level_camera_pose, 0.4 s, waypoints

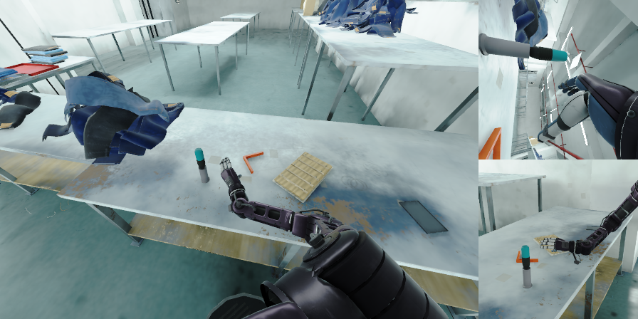R -34 548 495, 21 31 93, -75 -56 35, 81, tips 12 -10 103, 18 89 104, 4 90 105, -10 90 102, -23 87 86. Base. Head -34 44. Camera 695, 0 70 71, 100 0 0
R491637374521531593425444535081t500500500i500500500m500500500r500500500l500500500 B500500500 E500500

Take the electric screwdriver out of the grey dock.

R475635370501512599405468505081t501500500i500501500l500501499
